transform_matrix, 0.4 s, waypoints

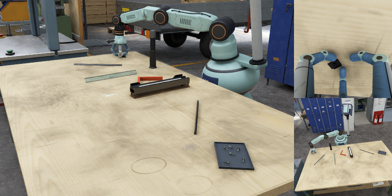R 339 -613 3, 1 0 -100, -38 -92 0, 36, tips 0 -26 133, 23 13 133, -22 13 133. Base. Camera 1171 1424 489, -43 -84 -34, -89 46 -1
matrix: 0.924 -0.382 0.009 0.339 -0.382 -0.924 -0.003 -0.613 0.009 -0.001 -1.000 0.003; gripper: 0.036; thumb: 0.000 -0.026 0.133; index: 0.023 0.013 0.133; middle: -0.022 0.013 0.133
base: 0.000 0.000 0.000

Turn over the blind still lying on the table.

matrix: 0.924 -0.382 0.009 0.338 -0.382 -0.924 -0.002 -0.612 0.009 -0.001 -1.000 -0.002
